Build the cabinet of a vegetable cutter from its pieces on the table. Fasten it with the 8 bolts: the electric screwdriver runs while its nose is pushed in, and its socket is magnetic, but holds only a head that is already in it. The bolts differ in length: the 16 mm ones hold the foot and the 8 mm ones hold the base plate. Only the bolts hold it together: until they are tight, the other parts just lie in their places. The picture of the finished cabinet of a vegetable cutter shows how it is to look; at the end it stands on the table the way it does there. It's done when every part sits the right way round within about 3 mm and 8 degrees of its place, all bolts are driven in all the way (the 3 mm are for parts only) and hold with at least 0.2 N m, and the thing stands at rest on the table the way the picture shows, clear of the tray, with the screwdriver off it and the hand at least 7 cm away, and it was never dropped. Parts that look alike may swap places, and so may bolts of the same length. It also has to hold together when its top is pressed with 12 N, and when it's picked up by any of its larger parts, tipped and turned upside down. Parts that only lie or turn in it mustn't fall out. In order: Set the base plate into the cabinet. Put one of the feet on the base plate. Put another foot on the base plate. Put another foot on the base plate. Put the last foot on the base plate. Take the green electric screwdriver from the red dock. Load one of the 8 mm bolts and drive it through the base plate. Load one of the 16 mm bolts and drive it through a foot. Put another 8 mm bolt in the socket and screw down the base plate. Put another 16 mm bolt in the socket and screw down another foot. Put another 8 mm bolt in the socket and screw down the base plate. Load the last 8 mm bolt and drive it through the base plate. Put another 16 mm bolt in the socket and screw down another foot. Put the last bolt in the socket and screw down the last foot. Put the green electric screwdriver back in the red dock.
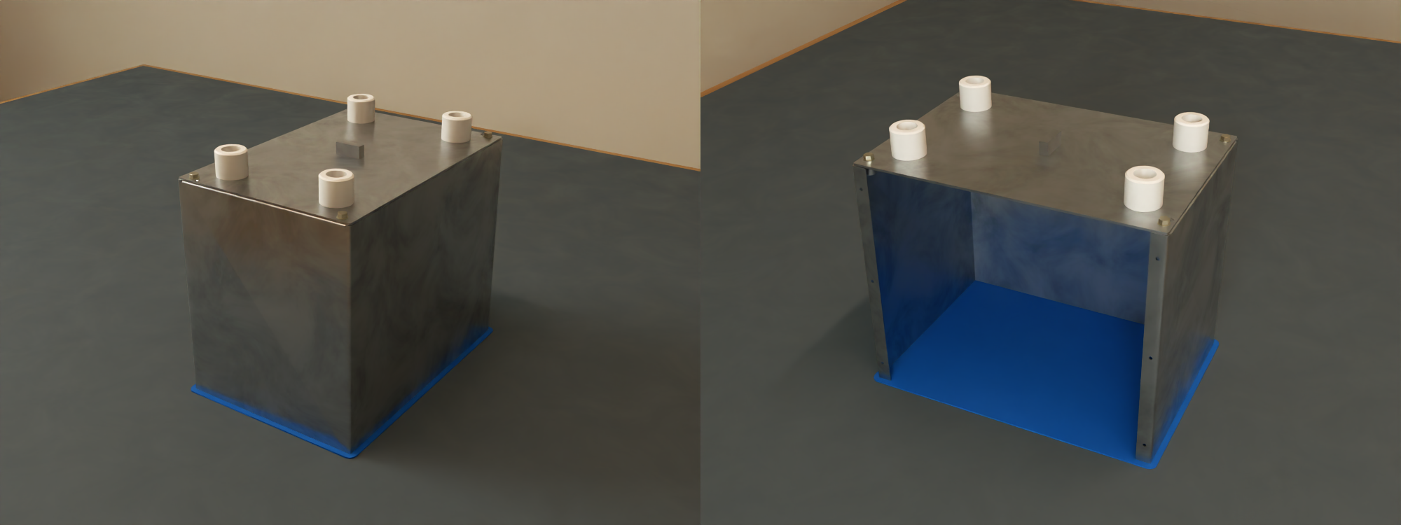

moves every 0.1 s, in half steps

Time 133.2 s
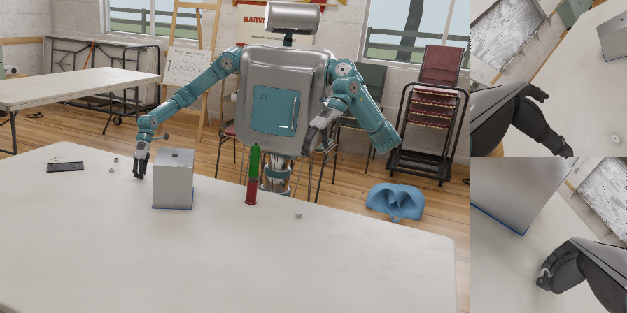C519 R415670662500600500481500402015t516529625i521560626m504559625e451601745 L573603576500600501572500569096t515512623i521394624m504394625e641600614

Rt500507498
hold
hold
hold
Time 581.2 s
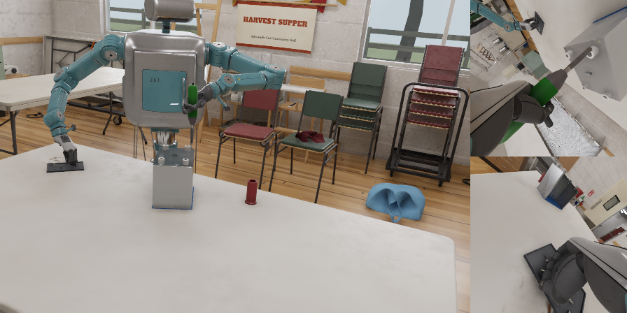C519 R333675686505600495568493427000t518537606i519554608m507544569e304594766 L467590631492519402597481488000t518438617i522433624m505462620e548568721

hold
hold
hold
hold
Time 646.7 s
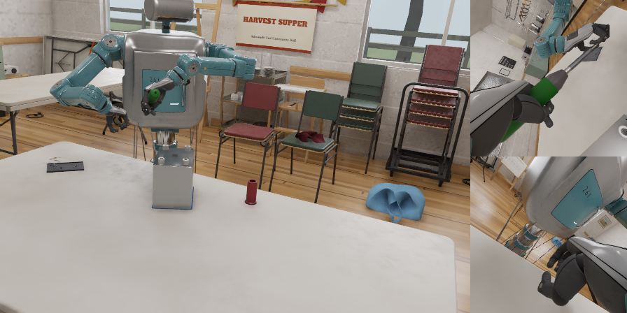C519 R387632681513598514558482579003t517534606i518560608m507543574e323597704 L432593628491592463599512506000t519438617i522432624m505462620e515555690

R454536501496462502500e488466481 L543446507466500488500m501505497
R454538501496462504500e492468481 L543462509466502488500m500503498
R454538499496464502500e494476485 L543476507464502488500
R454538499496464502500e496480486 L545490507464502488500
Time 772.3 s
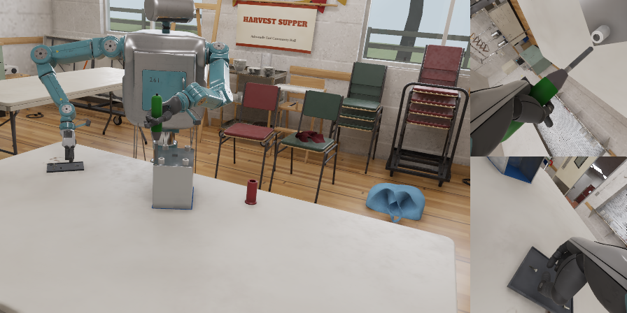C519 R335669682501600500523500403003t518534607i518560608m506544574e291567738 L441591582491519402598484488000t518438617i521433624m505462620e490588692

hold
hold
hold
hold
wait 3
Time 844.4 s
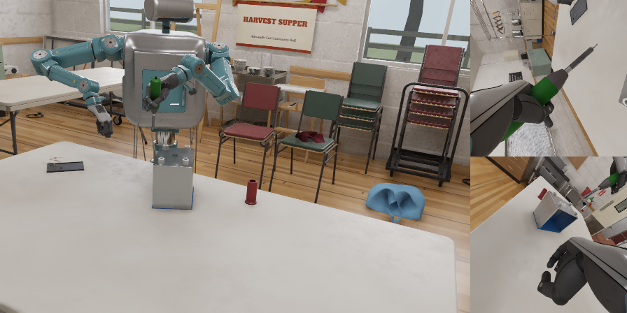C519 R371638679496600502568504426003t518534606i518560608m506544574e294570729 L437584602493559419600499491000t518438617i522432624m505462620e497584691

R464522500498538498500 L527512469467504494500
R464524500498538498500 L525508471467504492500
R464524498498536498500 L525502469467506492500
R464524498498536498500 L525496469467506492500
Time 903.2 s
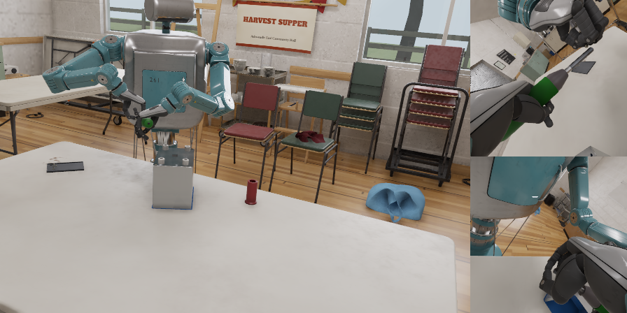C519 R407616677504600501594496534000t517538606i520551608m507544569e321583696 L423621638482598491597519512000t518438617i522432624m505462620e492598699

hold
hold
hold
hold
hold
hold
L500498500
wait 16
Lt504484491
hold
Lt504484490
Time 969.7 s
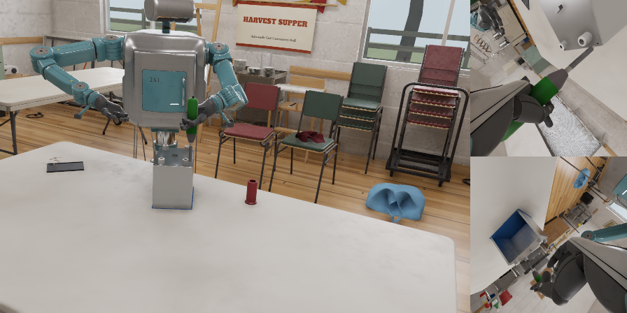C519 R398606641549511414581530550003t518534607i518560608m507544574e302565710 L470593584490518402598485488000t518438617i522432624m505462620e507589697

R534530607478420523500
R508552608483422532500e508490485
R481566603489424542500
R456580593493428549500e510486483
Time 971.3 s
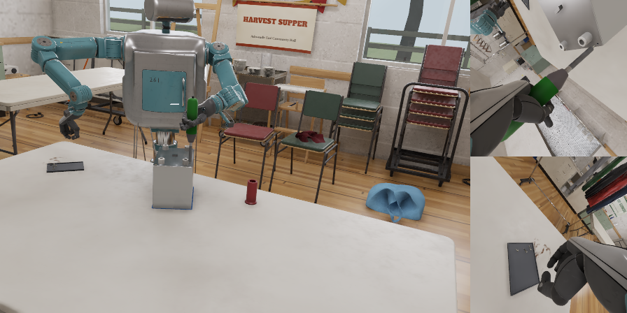C519 R337642677515599504415510551003t518534607i518560608m507544574e307554701 L470593584490518402598485488000t518438617i522432624m505462620e507589697

R460486480493494525500
R472490487494496519500
R487494493
R496496498498500504500
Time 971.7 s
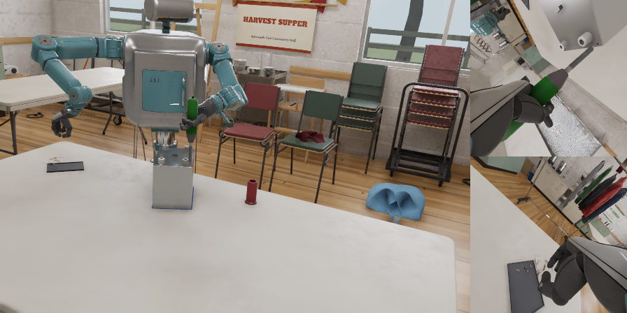C519 R330639674501600500412501548003t518534607i518560608m507544574e307553700 L470593584490518402598485488000t518438617i522432624m505462620e507590697

hold
hold
hold
hold
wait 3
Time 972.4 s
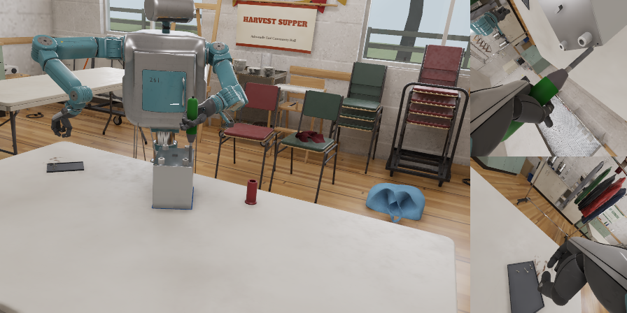C519 R330639673500600500412500548003t518534607i518560608m507544574e307553700 L470593584490518402598485488000t518438617i522432624m505462620e507589697

hold
hold
hold
hold
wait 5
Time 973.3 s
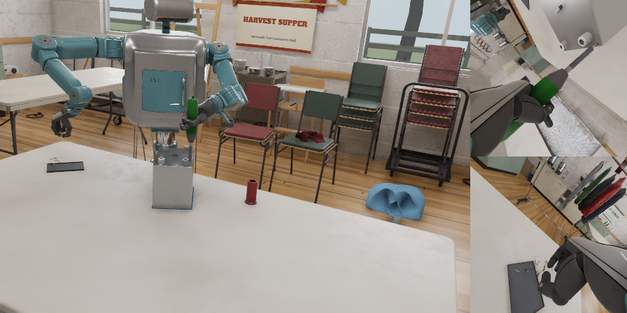C519 R330639674500600500412500548003t518534607i518560608m507544574e307553700 L470593584490518402598485488000t518438617i522432624m505462620e507589697

R498510500
R492532501
R484554500
R480572498e506542499
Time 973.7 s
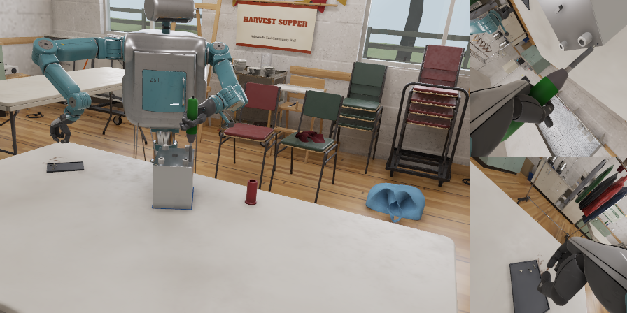C519 R328645673500600500412500548003t518534607i518560608m507544574e308556699 L470593584490518402598485488000t518438617i522432624m505462620e507589697

R475582497
R476586499
R478578498
R482562500
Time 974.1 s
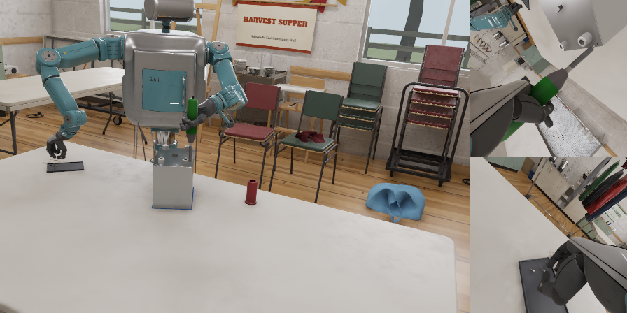C519 R323665673500600500413500548003t518534607i518560608m507544574e311566698 L470593584490518402598485488000t518438617i522432624m505462620e506589697

R488540499
R494518501
hold
hold
hold
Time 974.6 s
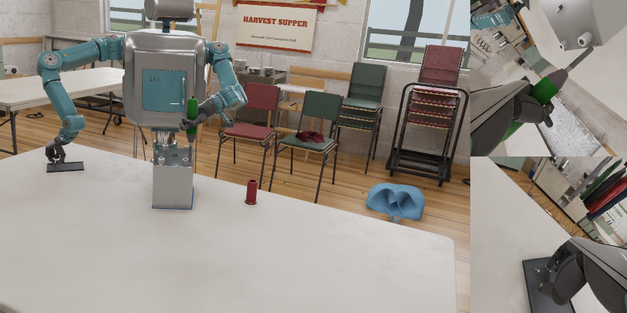C519 R322668673500600500412500548003t518534607i518560608m507544574e313569697 L470593584490518402598485488000t518438617i522432624m505462620e506589697

hold
hold
hold
hold
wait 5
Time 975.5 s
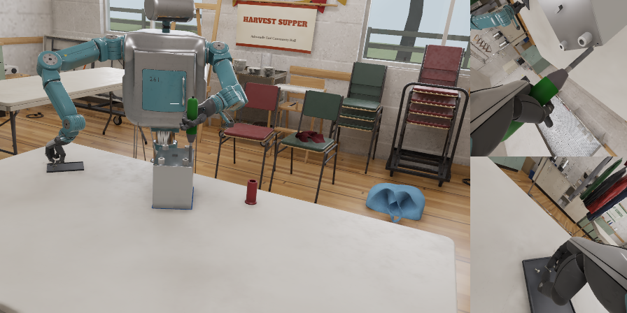C519 R322668673500600500412500548003t518534607i518560608m507544574e313569697 L470593584490518402598485488000t518438617i522432624m505462620e506589697

hold
hold
hold
hold
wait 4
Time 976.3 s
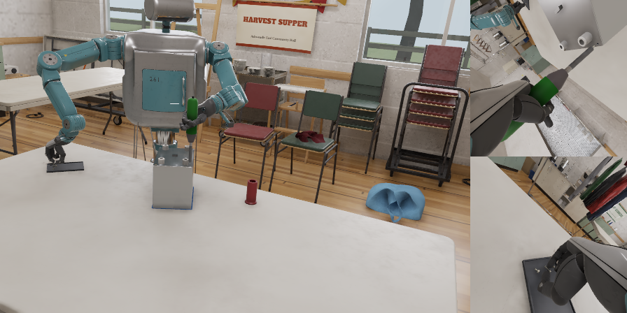C519 R322668673500600500412500548003t518534607i518560608m507544574e313569697 L470593584490518402598485488000t518438617i522432624m505462620e506589697

hold
hold
hold
hold
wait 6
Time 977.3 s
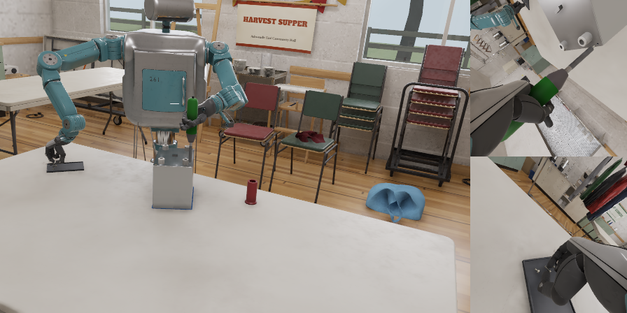C519 R322668673500600500412500548003t518534607i518560608m507544574e313569697 L470593584490518402598485488000t518438617i522432624m505462620e506589697

hold
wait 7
L500500500
L500504502
L500508502500500500500
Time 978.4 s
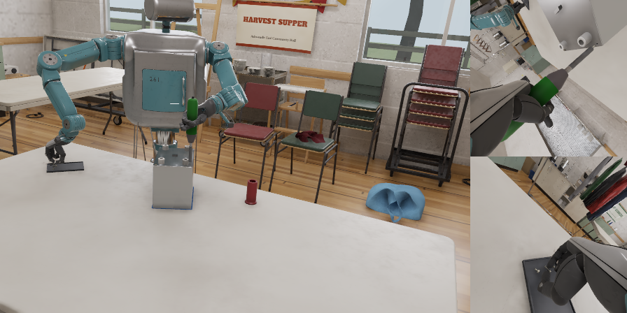C519 R322668673500600500412500548003t518534607i518560608m507544574e313569697 L470593584490518402598485488000t518438617i522432624m505462620e506589697

hold
L500502500
R500500500 L500498500
hold
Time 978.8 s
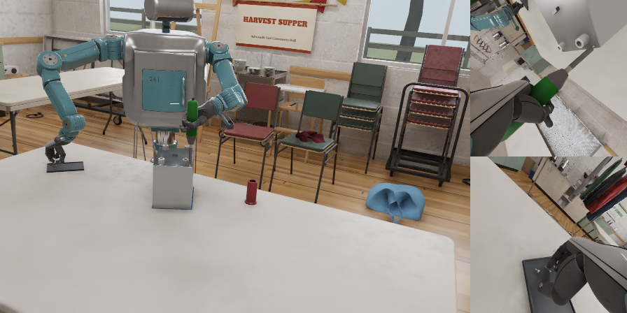C519 R322668673500600500412500548003t518534607i518560608m507544574e313569697 L470594584490518402598485488000t518438617i522432624m505462620e506590698

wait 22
L500500500
hold
hold
hold
L500500500
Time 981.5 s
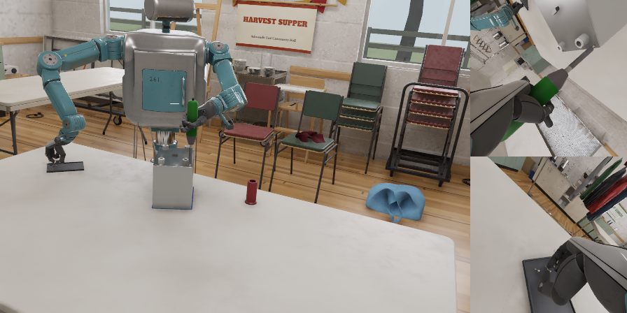C519 R322668673500600500412500548003t518534607i518560608m507544574e313569697 L470594584490518402598485488000t518438617i522432624m505462620e506590698

hold
L502498500
hold
L500498502
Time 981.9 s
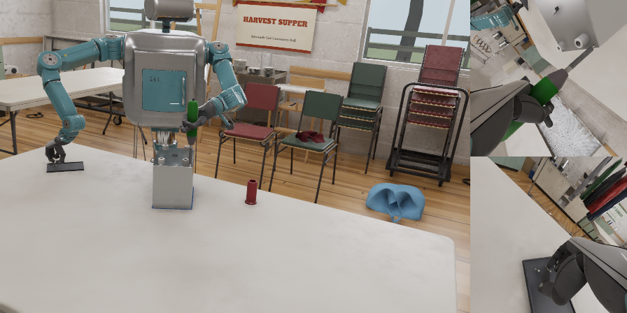C519 R322668673500600500412500548003t518534607i518560608m507544574e313569697 L471595584490518402598485488000t518438617i522432624m505462620e506590697

L498500504
hold
L498498500
L498498498
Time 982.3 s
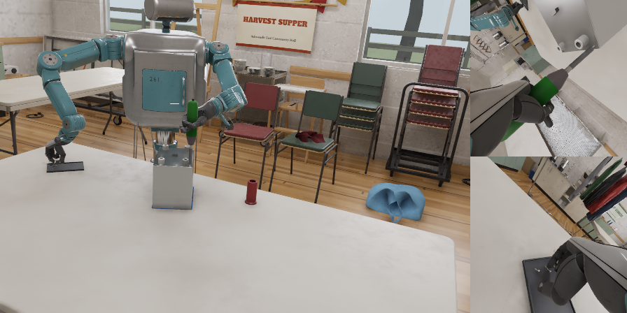C519 R322668673500600500412500548003t518534607i518560608m507544574e313569697 L470595584490518402598485488000t518438617i522432624m505462620e506590698

L498498498
L500498498
L502498500
L504498502
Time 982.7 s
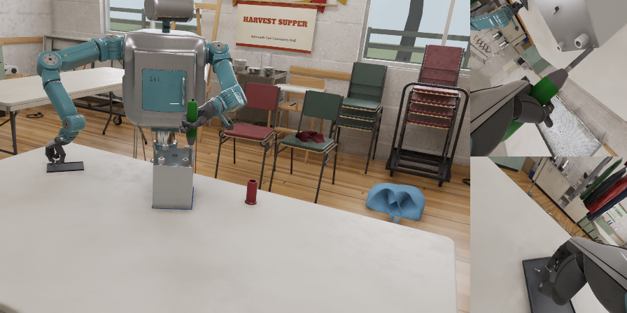C519 R322668673500600500412500548003t518534607i518560608m507544574e313569697 L470595584490518402598485488000t518438617i522432624m505462620e506590697

hold
L500500504
L498500504
L496498502
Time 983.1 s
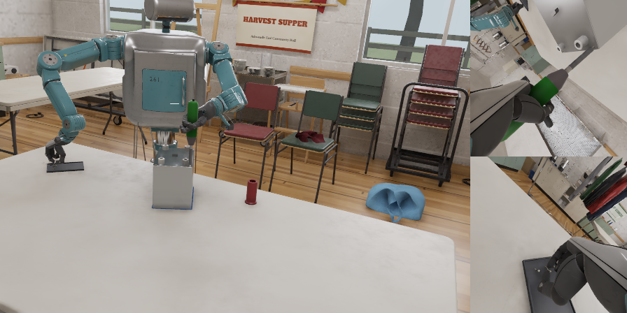C519 R322668673500600500412500548003t518534607i518560608m507544574e313569697 L470595585490518402598485488000t518438617i522432624m505462620e506590698

L496498498
hold
L500498498
L502496498
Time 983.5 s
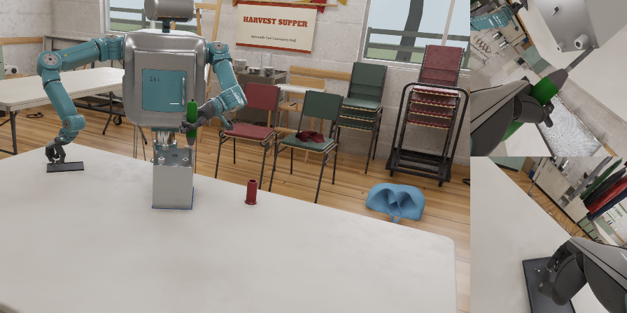C519 R322668673500600500412500548003t518534607i518560608m507544574e313569697 L470595584490518402598485488000t518438617i522432624m505462620e506590698

L502498500
hold
hold
hold
Le480516498
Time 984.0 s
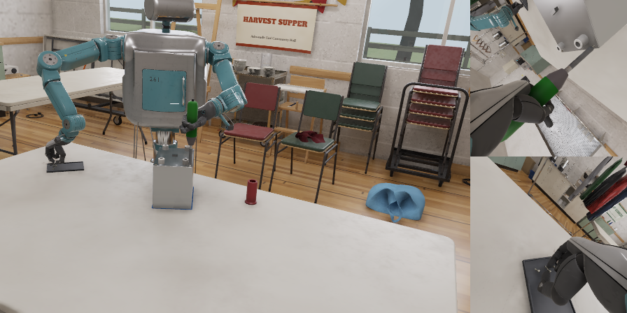C519 R322668673500600500412500548003t518534607i518560608m507544574e313569697 L470595584490518402598485488000t518438617i522432624m505462620e506590698

hold
hold
hold
hold
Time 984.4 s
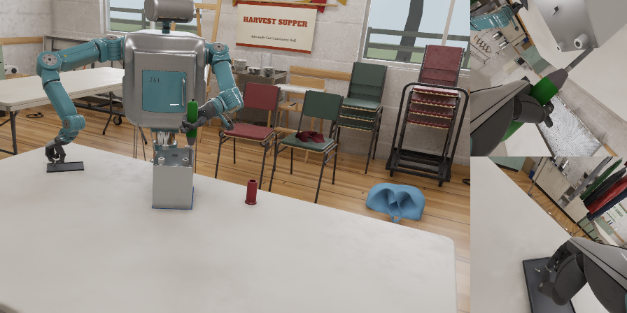C519 R322668673500600500412500548003t518534607i518560608m507544574e312569697 L470595584490518402598485488000t518438617i522432624m505462620e503592697

L500498500
hold
hold
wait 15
L498496500
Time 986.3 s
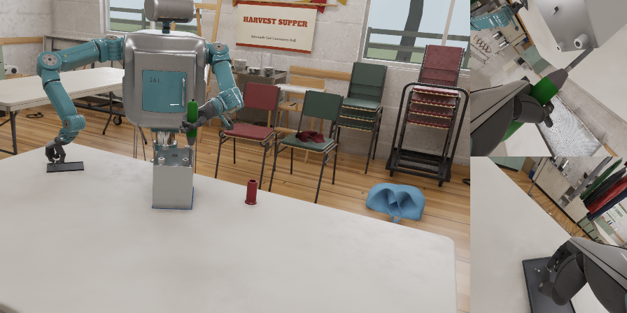C519 R322668673500600500412500548003t518534607i518560608m507544574e312569697 L470595584490518402598485488000t518438617i522432624m505462620e503592697

hold
L500498500
L500502500
hold
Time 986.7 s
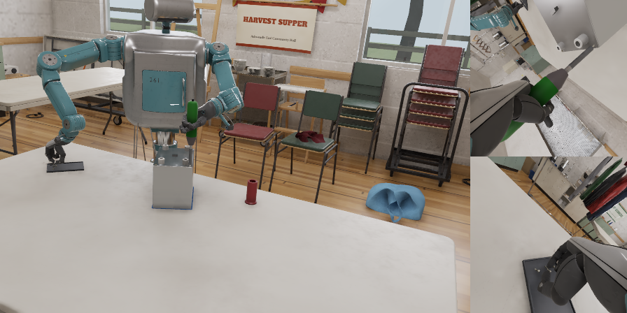C519 R322668673500600500412500548003t518534607i518560608m507544574e312569697 L470595584490518402598485488000t518438617i522432624m505462620e503592697

L502500500
L502498502
L500498504
hold
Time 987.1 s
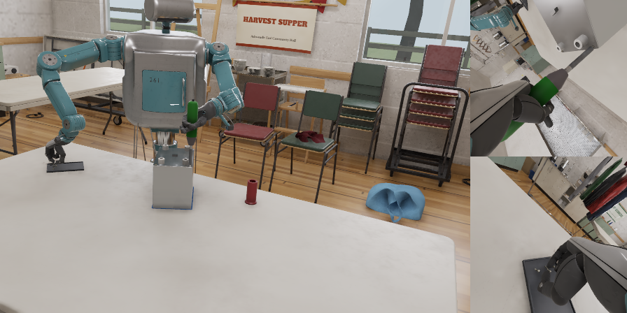C519 R322668673500600500412500548003t518534607i518560608m507544574e312569697 L470595584490518402598485488000t518438617i522432624m505462620e503592697

L496498500
L496498498
L498500496
L502500498
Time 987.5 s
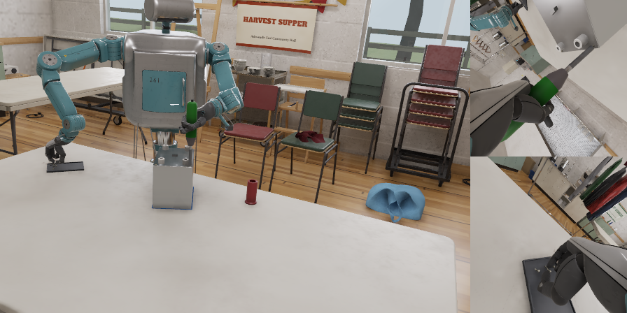C519 R322668673500600500412500548003t518534607i518560608m507544574e312569697 L470595584490518402598485488000t518438617i522432624m505462620e503592697

L504498500
hold
L502498502t503484490
L500498504
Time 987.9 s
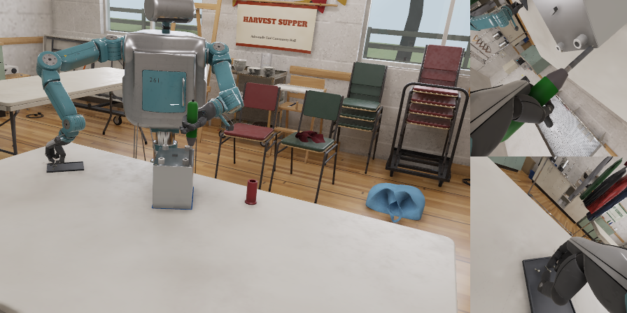C519 R322668673500600500412500548003t518534607i518560608m507544574e312569697 L470595584490518402598485488000t518438617i522432624m505462620e503592697

L498498504
L496500502
L496500500
L496498498
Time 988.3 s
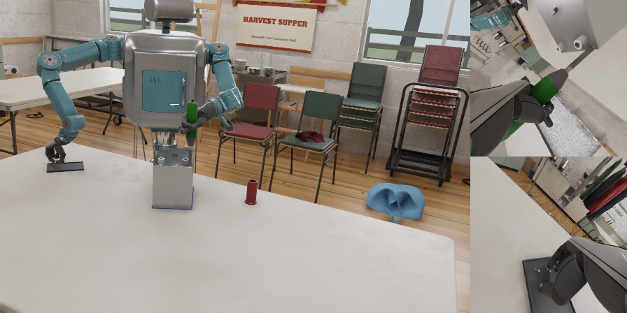C519 R322668673500600500412500548003t518534607i518560608m507544574e312569697 L470596584490518402598485488000t518438617i522432624m505462620e503593698

L500498496
L502498496
L504500500
hold
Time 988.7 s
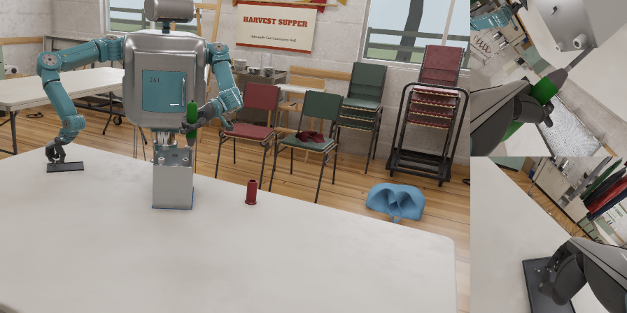C519 R322668673500600500412500548003t518534607i518560608m507544574e312569697 L470596584490518402598485488000t518437617i522432624m505462620e503592697

L502498502
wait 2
Lt504484490
Le490504501
hold
